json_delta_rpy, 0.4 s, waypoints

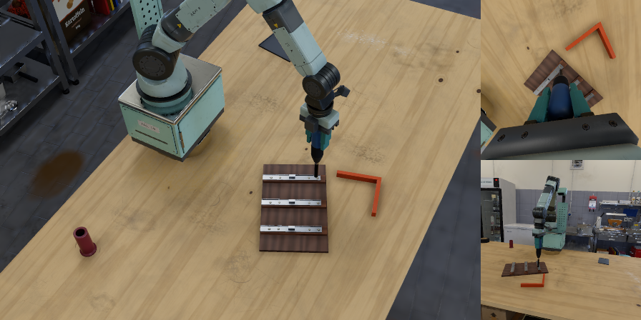R 466 29 196, 0 -1 -100, 99 -17 0, 36. Camera 917 -1001 1465, -37 53 -77, 86 51 -6

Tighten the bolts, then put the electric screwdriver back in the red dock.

{"arm": {"position": {"x": 0.9, "y": 8.6, "z": -5.8}, "grip": 0.28}}
